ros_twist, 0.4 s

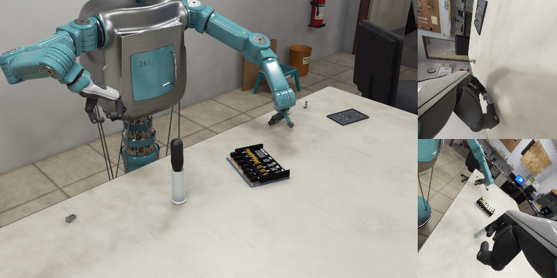R 499 -406 268, 0 0 -100, 35 94 0, 6, tips 18 32 106, 18 63 108, 6 43 74. L 457 359 3, -60 -6 -80, 10 -99 0, 13, tips 18 -28 106, 18 -67 107, 6 -45 63. Base. Camera 1504 -938 823, -65 59 -48, 67 74 0

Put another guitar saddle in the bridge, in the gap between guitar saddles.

right_twist: {linear: {x: 0.000, y: 0.000, z: 0.000}, angular: {x: 0.00, y: 0.00, z: 0.00}}
right_gripper: {position: 0.006}
right_thumb: {thumb_x: 0.000, thumb_y: 0.000, thumb_z: 0.000}
right_index: {index_x: 0.000, index_y: 0.000, index_z: 0.000}
right_middle: {middle_x: 0.000, middle_y: 0.000, middle_z: 0.000}
left_twist: {linear: {x: 0.000, y: -0.002, z: -0.006}, angular: {x: -0.04, y: 0.28, z: 0.00}}
left_gripper: {position: 0.011}
left_thumb: {thumb_x: 0.001, thumb_y: 0.015, thumb_z: 0.007}
left_index: {index_x: -0.003, index_y: -0.016, index_z: 0.006}
left_middle: {middle_x: 0.000, middle_y: 0.000, middle_z: 0.000}
cmd_vel: {linear: {x: 0.000, y: 0.000}, angular: {z: 0.000}}
